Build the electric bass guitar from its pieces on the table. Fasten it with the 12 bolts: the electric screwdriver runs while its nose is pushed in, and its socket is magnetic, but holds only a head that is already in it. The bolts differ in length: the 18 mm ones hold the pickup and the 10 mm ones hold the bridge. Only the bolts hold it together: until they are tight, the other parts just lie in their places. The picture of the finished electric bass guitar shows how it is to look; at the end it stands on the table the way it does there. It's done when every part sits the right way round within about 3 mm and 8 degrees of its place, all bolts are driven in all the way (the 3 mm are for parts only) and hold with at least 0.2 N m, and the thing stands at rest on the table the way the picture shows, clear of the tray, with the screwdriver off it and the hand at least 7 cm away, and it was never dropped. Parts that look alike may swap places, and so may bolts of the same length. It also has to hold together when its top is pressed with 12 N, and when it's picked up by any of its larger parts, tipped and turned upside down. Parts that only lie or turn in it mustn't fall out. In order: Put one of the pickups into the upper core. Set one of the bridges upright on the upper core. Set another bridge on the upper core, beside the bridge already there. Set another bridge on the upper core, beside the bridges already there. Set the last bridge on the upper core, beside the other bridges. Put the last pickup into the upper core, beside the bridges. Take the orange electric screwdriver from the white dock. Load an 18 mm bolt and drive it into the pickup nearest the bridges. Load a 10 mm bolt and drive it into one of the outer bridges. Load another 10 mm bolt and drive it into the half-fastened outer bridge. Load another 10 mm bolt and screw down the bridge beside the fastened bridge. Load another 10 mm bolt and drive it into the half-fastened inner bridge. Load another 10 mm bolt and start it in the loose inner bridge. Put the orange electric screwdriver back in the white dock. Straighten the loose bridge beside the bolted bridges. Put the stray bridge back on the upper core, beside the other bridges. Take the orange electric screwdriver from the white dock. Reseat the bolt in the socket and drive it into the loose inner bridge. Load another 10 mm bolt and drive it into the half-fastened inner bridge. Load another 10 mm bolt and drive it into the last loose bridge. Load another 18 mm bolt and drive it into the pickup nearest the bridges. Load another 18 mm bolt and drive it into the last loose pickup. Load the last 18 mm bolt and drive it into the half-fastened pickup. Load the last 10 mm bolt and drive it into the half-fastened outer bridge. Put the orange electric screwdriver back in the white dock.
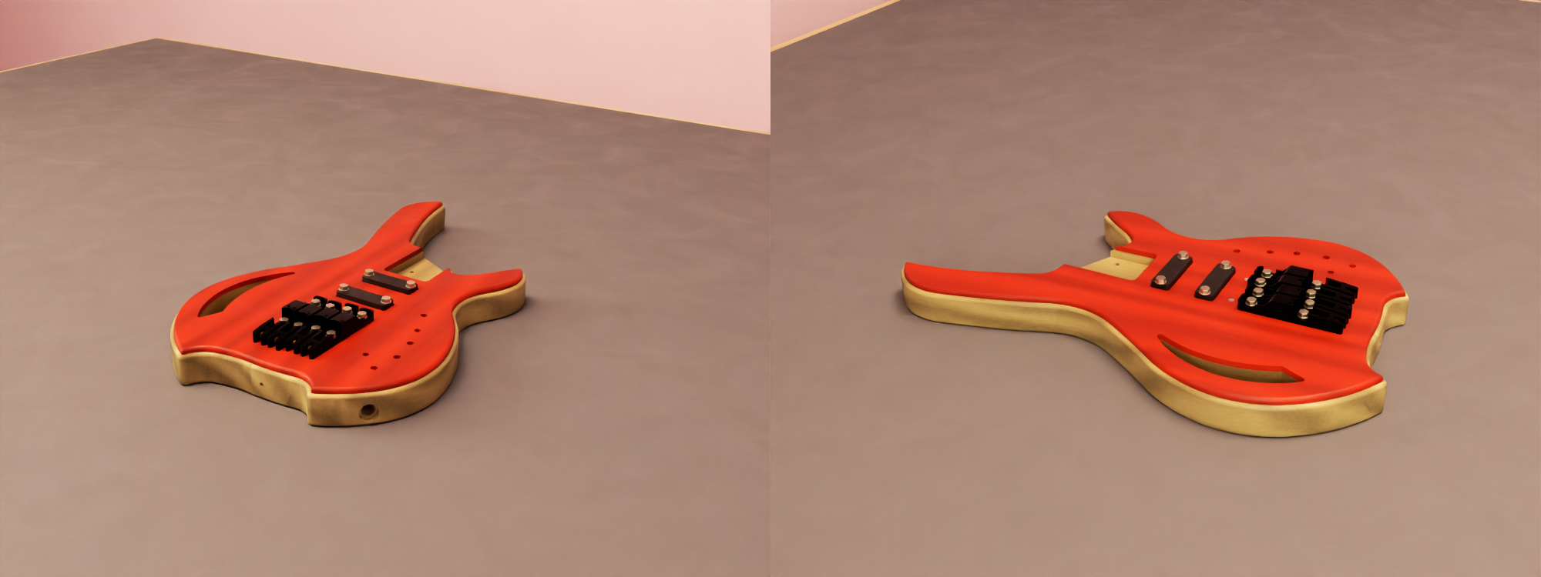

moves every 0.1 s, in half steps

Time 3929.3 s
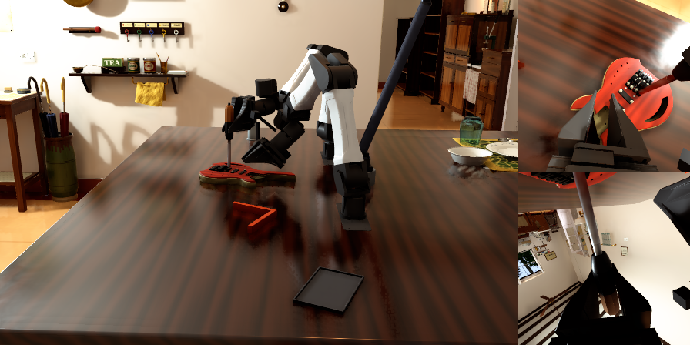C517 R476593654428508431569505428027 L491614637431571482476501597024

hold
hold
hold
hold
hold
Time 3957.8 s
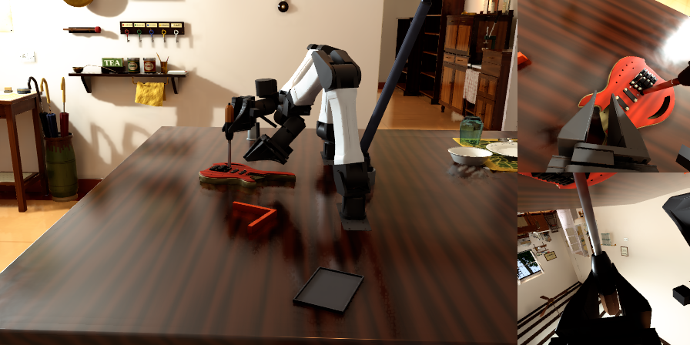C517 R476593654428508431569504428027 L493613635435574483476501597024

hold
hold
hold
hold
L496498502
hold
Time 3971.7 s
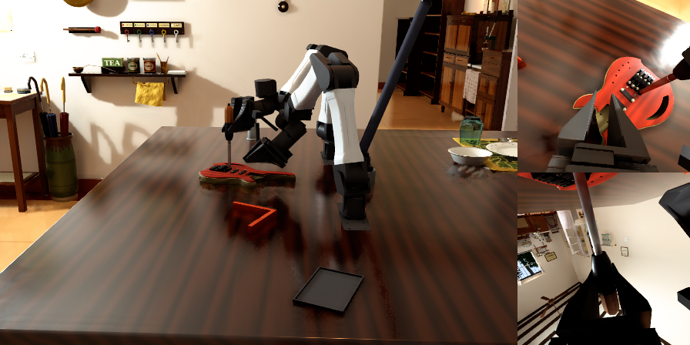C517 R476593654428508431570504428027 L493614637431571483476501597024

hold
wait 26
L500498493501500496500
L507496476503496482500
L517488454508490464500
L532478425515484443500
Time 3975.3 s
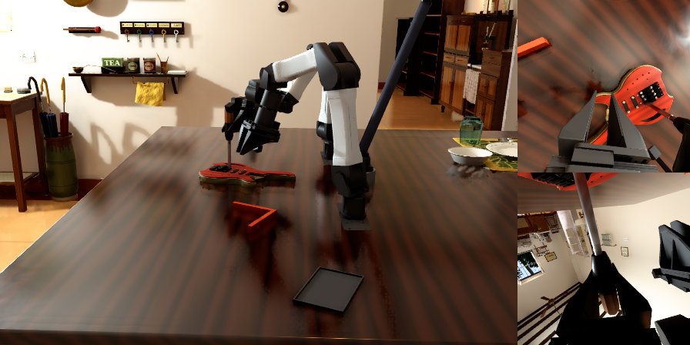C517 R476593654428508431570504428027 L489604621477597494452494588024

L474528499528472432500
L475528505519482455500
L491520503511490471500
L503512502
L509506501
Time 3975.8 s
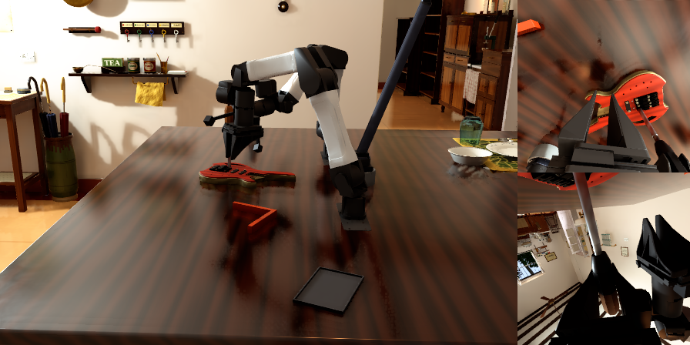C517 R476593654428508431570504428027 L483608622500600503441497581024

hold
hold
hold
hold
hold
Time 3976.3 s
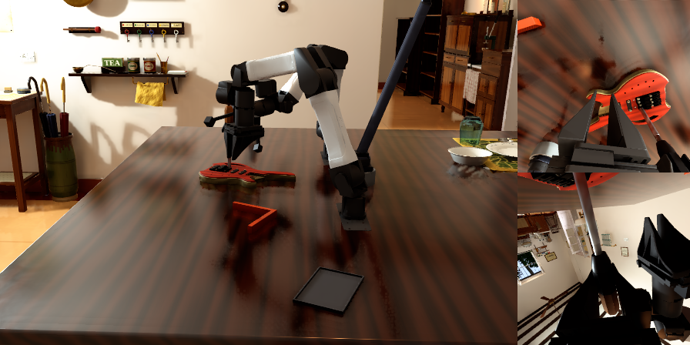C517 R476593654428508431570504428027 L484608622501600503441498581024

hold
hold
hold
hold
hold
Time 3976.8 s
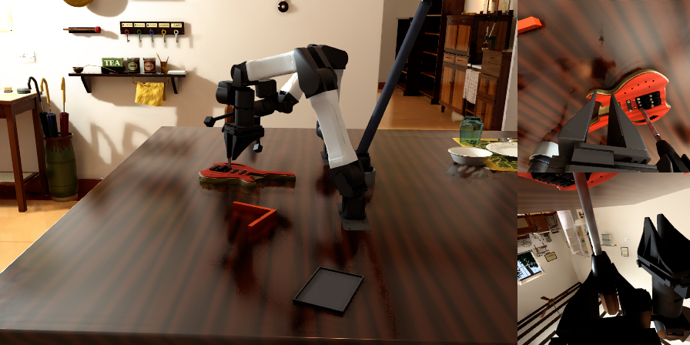C517 R476593654428508431570504428027 L484608622501600503441498581024

hold
hold
hold
hold
hold
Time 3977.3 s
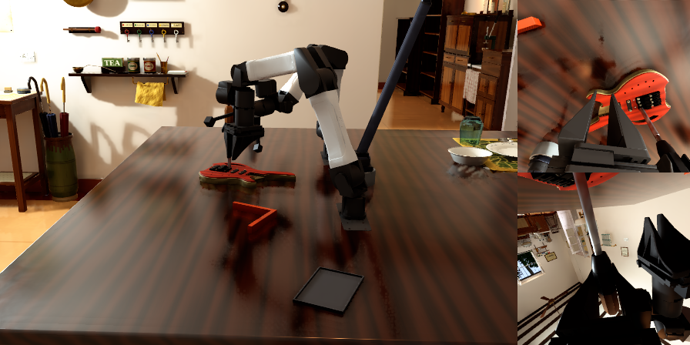C517 R476593654428508431570504428027 L484608622501600503441498581024

hold
hold
hold
hold
hold
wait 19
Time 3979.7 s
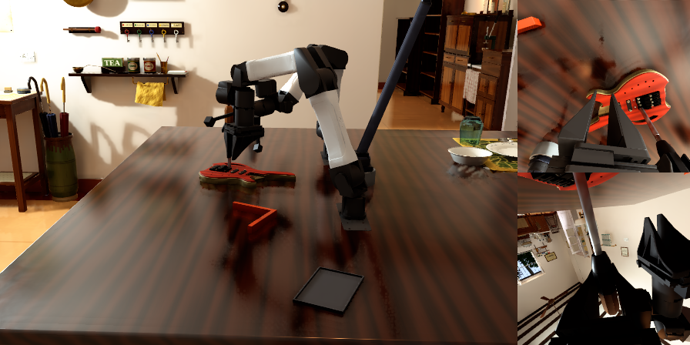C517 R476593654428508431570504428027 L484608622501600503441498581024

hold
hold
hold
hold
hold
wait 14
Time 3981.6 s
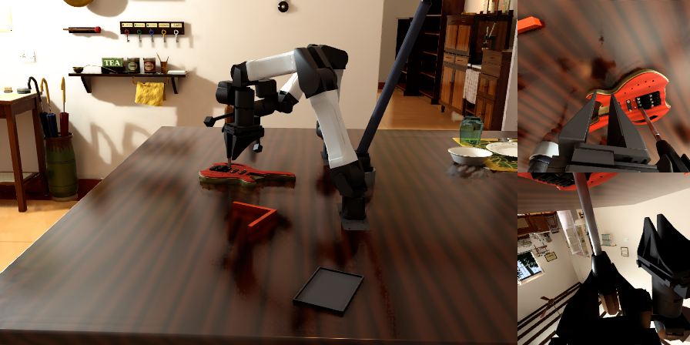C517 R476593654428508431570504428027 L484608622501600503441498581024

hold
hold
hold
hold
hold
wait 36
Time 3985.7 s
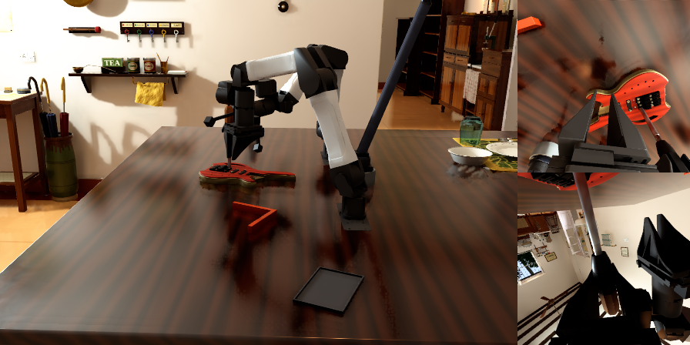C517 R476593654428509431570504428027 L484608622501600503441498581024

hold
hold
hold
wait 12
R498488499
R500498500498500503500
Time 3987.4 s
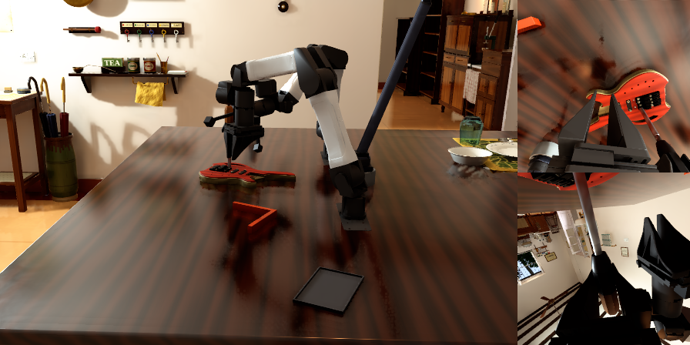C517 R476593654428509431570504428027 L484608622501600503441498581024

R503516502499500497500
R508534503504500491500
R514554505507500483500
R517570507512500476500
R520578509512500472500
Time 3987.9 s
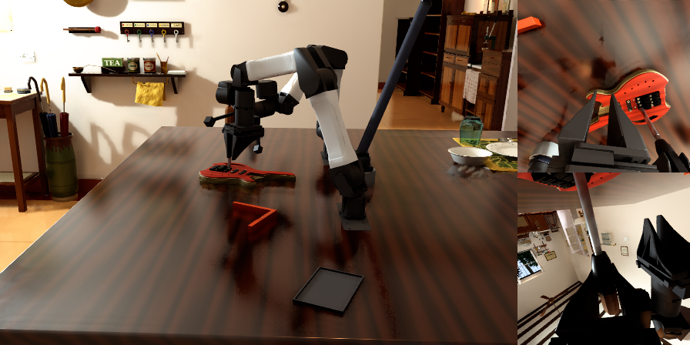C517 R476595654428508431570504428027 L484608622501600503441498581024

R519580511513500470500
R519578511
hold
hold
R519574508
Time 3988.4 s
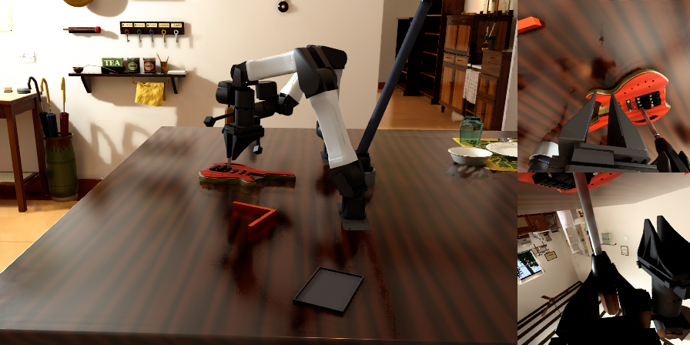C517 R476596654428508431570503428027 L484608622501600503441498581024

hold
hold
hold
hold
hold
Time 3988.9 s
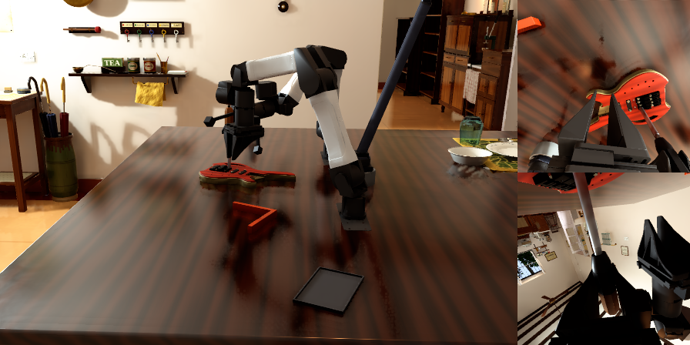C517 R476596654428508431570503428027 L484608622501600503441498581024

R520574509
hold
hold
hold
hold
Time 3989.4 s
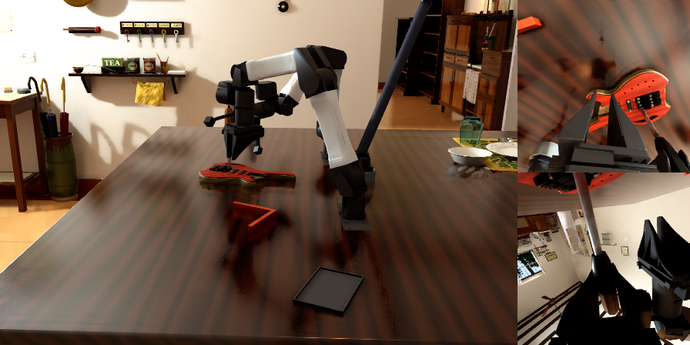C517 R476596654428509431570503428027 L484608622501600503441498581024

hold
hold
hold
R520574509
hold
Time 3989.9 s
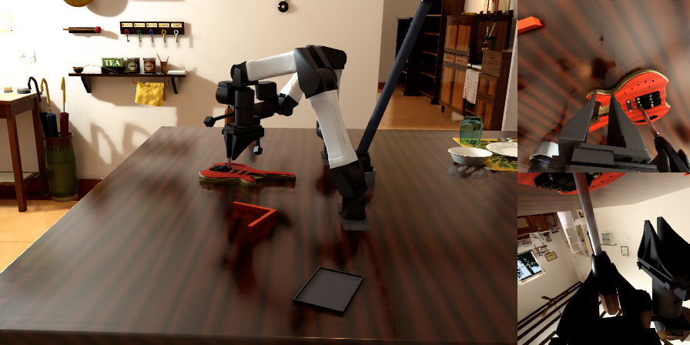C517 R476596654428509431570503428027 L484608622501600503441498581024

hold
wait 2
R520574509
hold
R522576510
R522578510
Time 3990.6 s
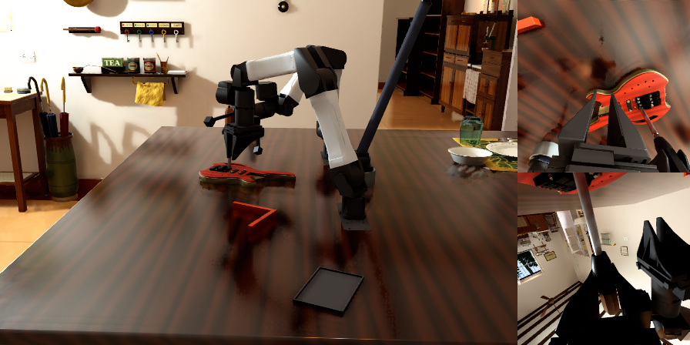C517 R476596654429508430570503429027 L484608622501600503441498581024

hold
R521574512
R518564510513502475500
R513548509510502478500
R507524507507500486500
R501500503505500493500
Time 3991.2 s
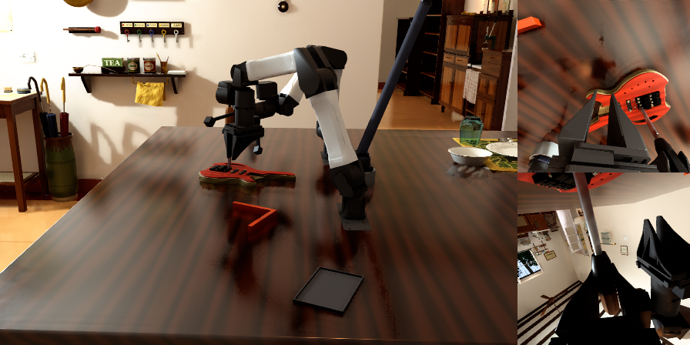C517 R476595654428508431570504428027 L484608622501600503441498581024

R497488501501500498500
R497482498499500502500
R497482498499500504500
hold
hold
R497484501
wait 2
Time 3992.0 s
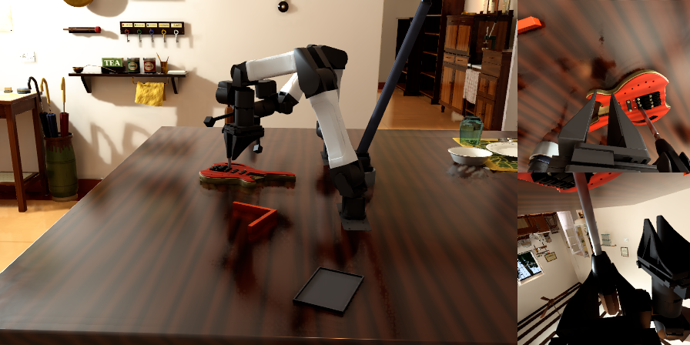C517 R476594654428509431570504428027 L484608622501600503441498581024

hold
hold
hold
hold
hold
hold
hold
hold
hold
R498484499497500505500
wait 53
R497482498
R497478498497500508500
R495472497496500509500
R493460495493500514500
R492448494490500518500
R493438493490498522500
R491434492488496524500
R494434491490494522500
R494436491491492520500
R495434489492490522500
R497440491494488520500
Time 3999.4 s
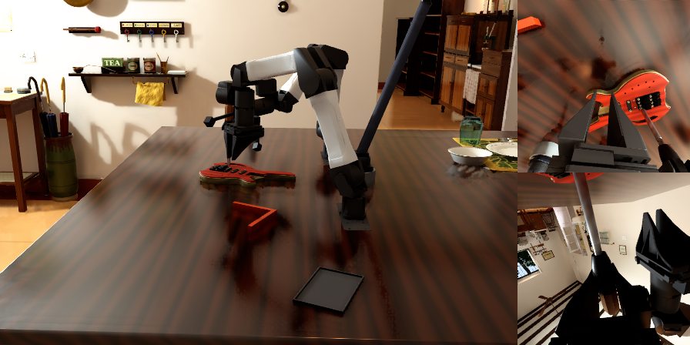C517 R475590654430505429571505430027 L484608622501600503441498581024

R496452495
R495458497
R497464498
hold
hold
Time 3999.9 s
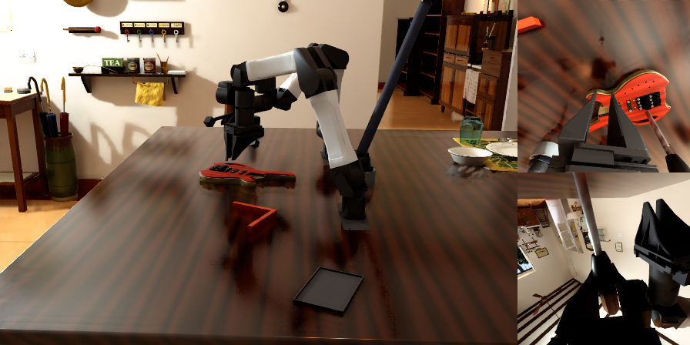C517 R475587654432502427573506432027 L484608622501600503441498581024

hold
hold
hold
hold
hold
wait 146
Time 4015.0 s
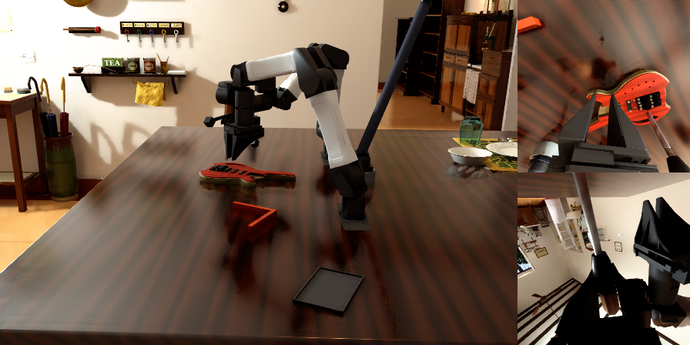C517 R475587654432502427573507432027 L484608622502600503441498581024

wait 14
L503500499501502498516
R498472499 L510496500
R502464501 L519486496501500498500
R499454516498506506500 L533470491502498501500
R493446539499514504500 L546454483503498502500
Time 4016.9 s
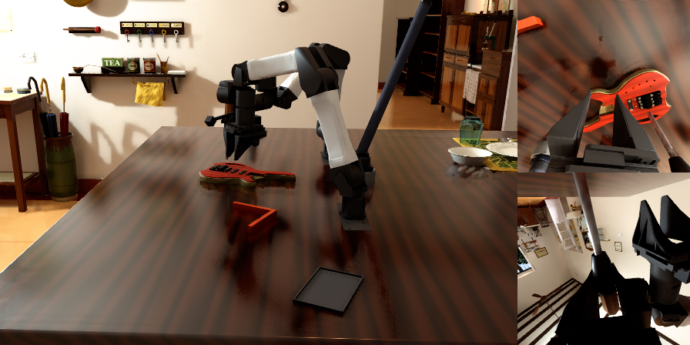C517 R475585654432502427573507432027 L485607621501600504442498581040

R489448572501526503500 L558444477505496503500
R488458606500538500500 L564438471505496503500
R492468631501546498500 L558446472505496503500
R496478646501550498500 L548458477505496503500
R499482655501550498500 L533474484
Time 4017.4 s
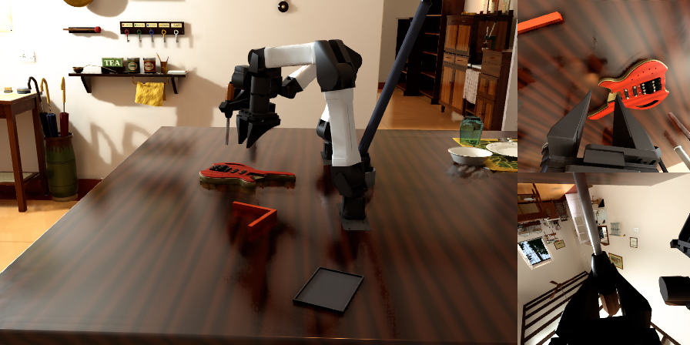C517 R474577672419502442558507419027 L495596618497600508442492581040

R501484656501550498500
R502482655501550498500
R503480650501550498500
R506476650500548500500
R509472652499550502500
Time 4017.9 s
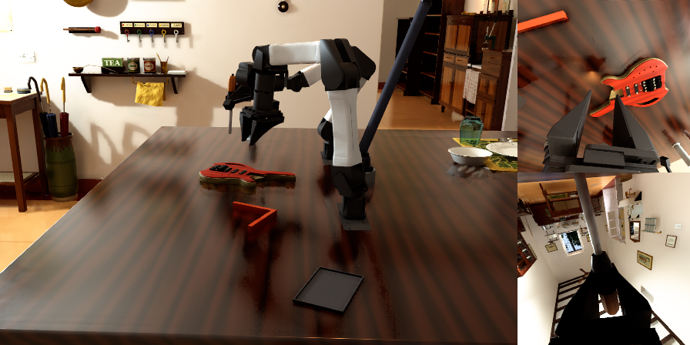C517 R475574701404503471530507405027 L496594617496600508441491580040

R512468652499548502500
R511464649501548503500
R513462650499548504500
R516462650499548504500
R520466650499550504500
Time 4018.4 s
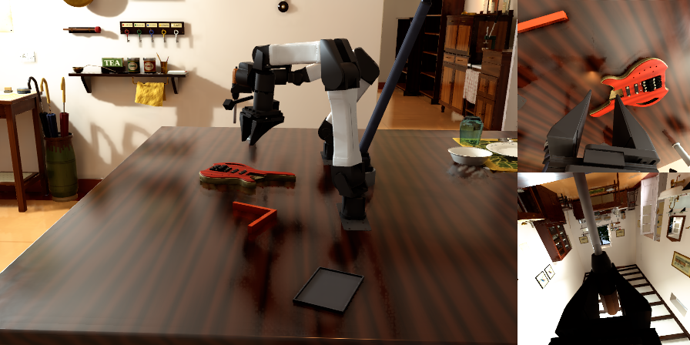C517 R477570731400505502498508400027 L496594617496600508441491580040

R521468649501550503500
R524468648499550502500
R528466653501550503500
R534464655499552504500
R538466653501552506500
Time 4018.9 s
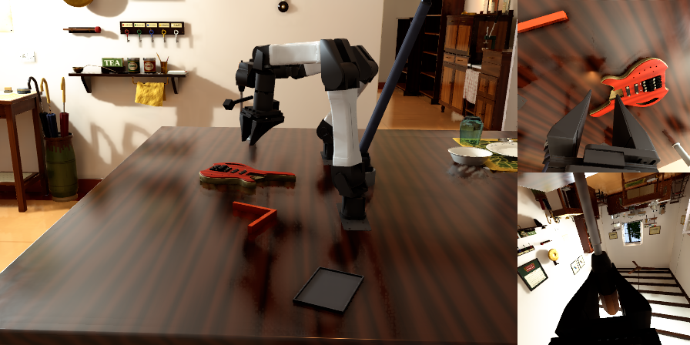C517 R482567759406506534467508406027 L496594617496600508441491580040

R541466652501552506500
R541464652501552506500
R540460647504550508500
R538454635506548512500
R533464610508538510500
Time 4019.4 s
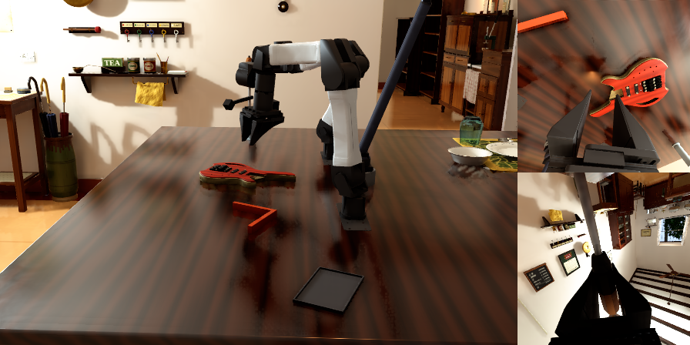C517 R490564787421508561439508421027 L496594617496600508441491580040

R525480580508528510500
R515490552508518510500
R505492528
R500488514
hold
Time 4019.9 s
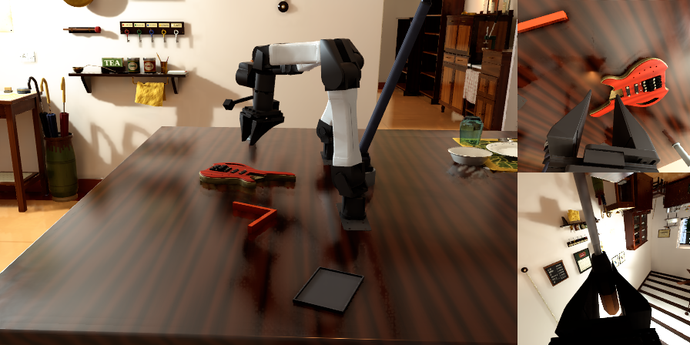C517 R494567796429510570430508429027 L496594617496600508441491580040

hold
hold
hold
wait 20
R494474505
R491478503
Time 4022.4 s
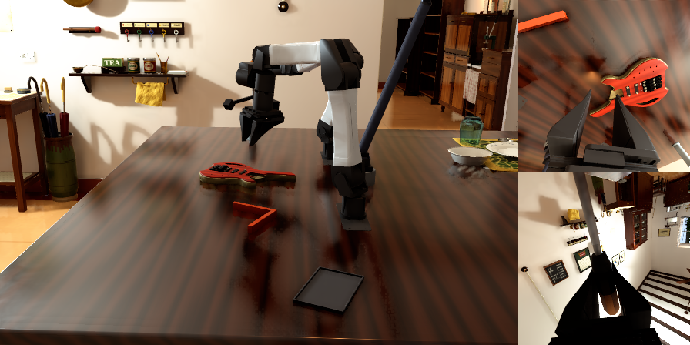C517 R494568797429509570430508429027 L496594617496600508441491580040

R489482502509502511500
R488486504511502515500
R488494504513500516500
R489506505515500517500
R491516506
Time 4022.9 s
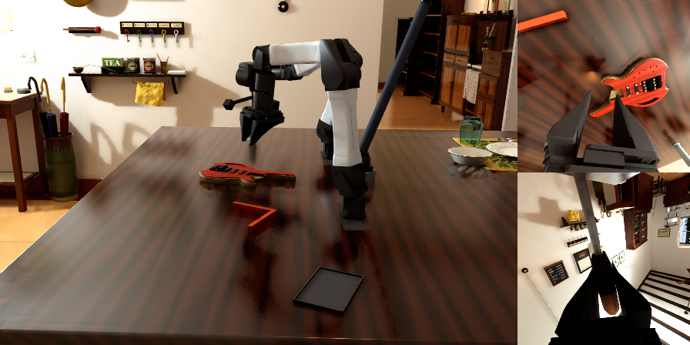C517 R492572796429509570430508429027 L496594617496600508441491580040

R491524506517498517500
R494530508516498516500
R494532508
R494528508514498512500
R494526505512498511500
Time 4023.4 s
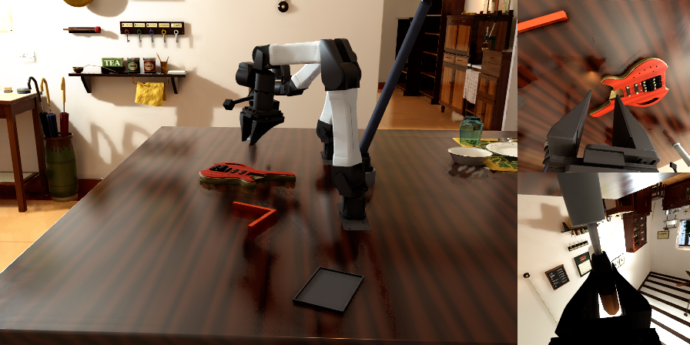C517 R493589796429510570431508428027 L496594617496600508441491580040

R492510509512498511500
R486492513512498511500
R486482513
R490480508
R495484504
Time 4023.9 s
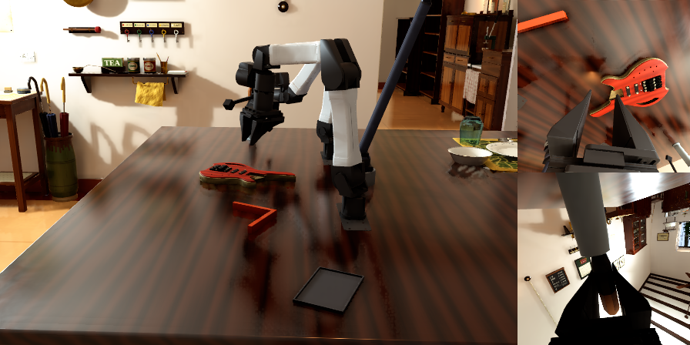C517 R492596797429511569431508428027 L496594617496600508441491580040

R498488503
R498486503
R495488504
R496488502
R497488501
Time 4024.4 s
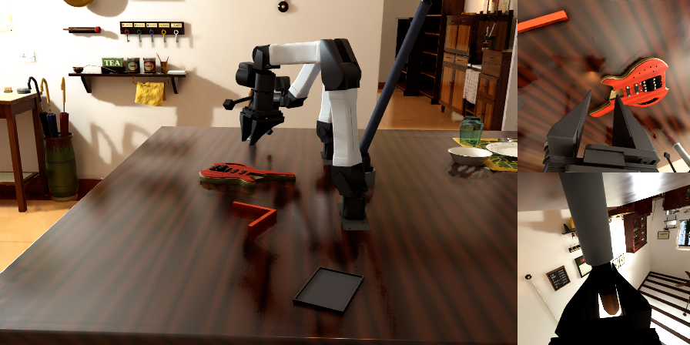C517 R493599797429509570431508428027 L496594617496600508441491580040

hold
R497484498
hold
R496486499
hold
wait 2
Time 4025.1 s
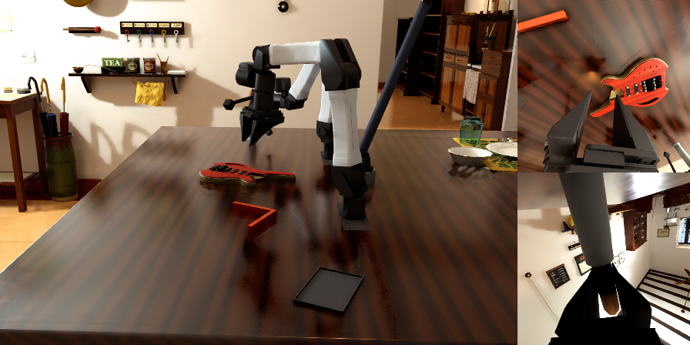C517 R493599797429506570431508429027 L496594617496600508441491580040

R496486499505498503533
hold
hold
hold
R498496499
R502508497
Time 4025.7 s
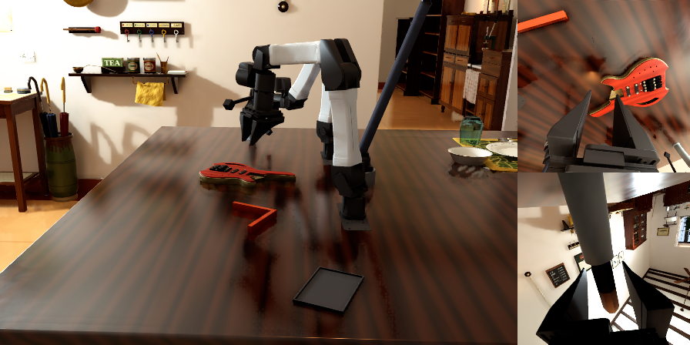C517 R493598797429505570431508429060 L496594617496600508441491580040

R506516495
hold
R503502495
R504490491
R510490485
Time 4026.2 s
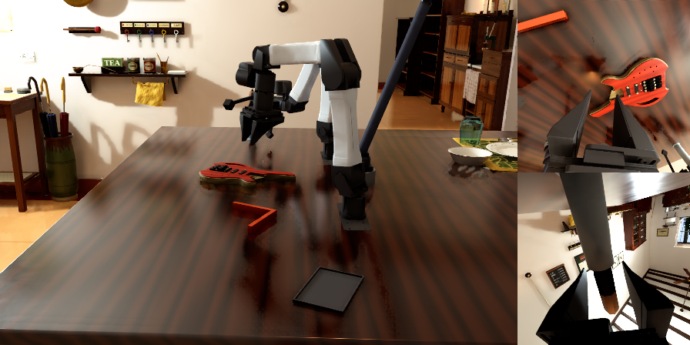C517 R494602796429506570431508428060 L496594617496600508441491580040

R521492473500498500500
R532494464498500496500
R545496453496500495500
R553504449493500493500
R551510455
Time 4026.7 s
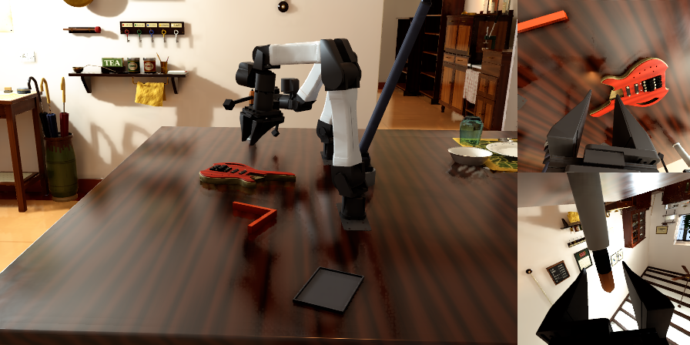C517 R501598788428504570431508428060 L496594617496600508441491580040

R541512465
R526516477495500494500
hold
hold
hold
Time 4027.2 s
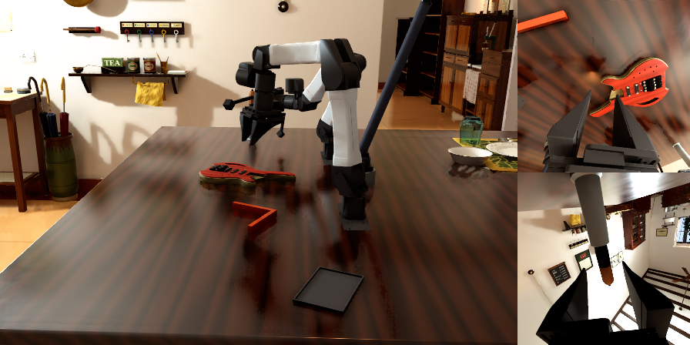C517 R505599785429506570431508428060 L497594617496600508441491580040

hold
hold
hold
hold
hold
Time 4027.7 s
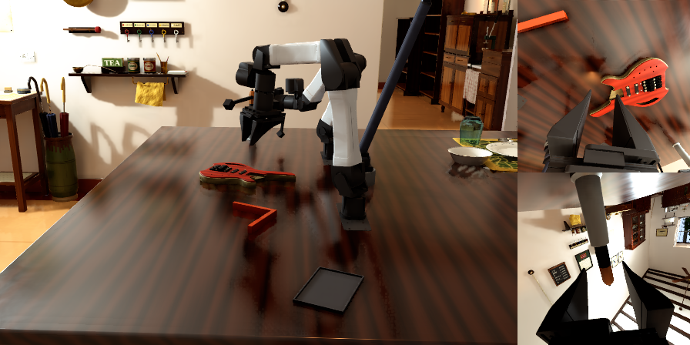C517 R505599785429506570431508428060 L497594617496600508441491580040

hold
hold
hold
hold
hold
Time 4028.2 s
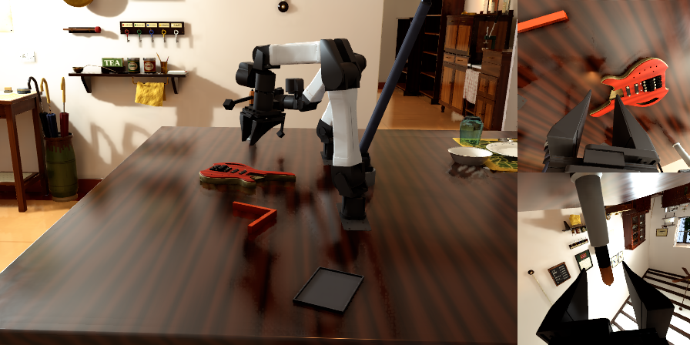C517 R505599785429506570431508428060 L497594617496600508441491580040

done
